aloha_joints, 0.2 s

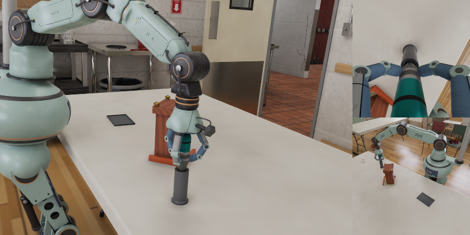R joints 67 67 52 3 61 132, 254 -621 119, -2 2 -100, -94 35 2, 28, tips 0 -25 133, 20 9 131, -18 8 131. Torso joints 321. Base. Camera -193 -1315 494, 50 82 -29, 86 -51 6
[1.168, 1.162, 0.911, 0.060, 1.063, 2.303, 0.20, 0.000, -0.025, 0.133, 0.020, 0.009, 0.131, -0.018, 0.008, 0.131, 0.321, 0.000, 0.000, 0.000]

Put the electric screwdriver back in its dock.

[1.167, 1.160, 0.916, 0.061, 1.058, 2.303, 0.09, 0.000, -0.015, 0.127, 0.007, 0.001, 0.123, -0.005, 0.001, 0.122, 0.321, 0.000, 0.000, 0.000]
